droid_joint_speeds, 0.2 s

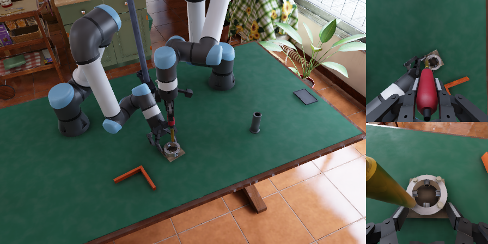R joints 42 30 139 208 108 22, 392 -36 784, 64 17 -75, 25 -97 -1, 75. L joints 38 8 101 109 90 113, 397 -12 974, 0 0 -100, 97 -26 0, 29. Camera 1264 -281 1825, -66 25 -71, 38 92 -4

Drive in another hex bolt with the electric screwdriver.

[0.00, 0.00, 0.00, 0.00, 0.00, 0.00, 0.18, 0.00, 0.02, 0.03, 0.04, 0.00, 0.00, 0.82]
